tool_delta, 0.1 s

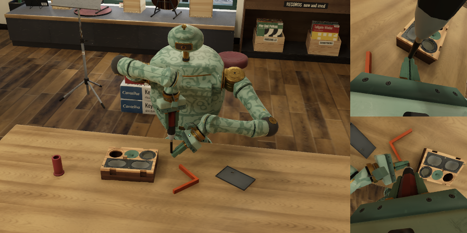R -9 841 1388, 1 100 -2, -92 0 -39, 31. L 5 993 1390, -75 63 -21, -27 0 96, 2. Base. Camera 1089, 0 50 87, 100 -1 0

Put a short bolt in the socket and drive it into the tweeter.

R500500499499499550494 L500500499500500500501 B500500500
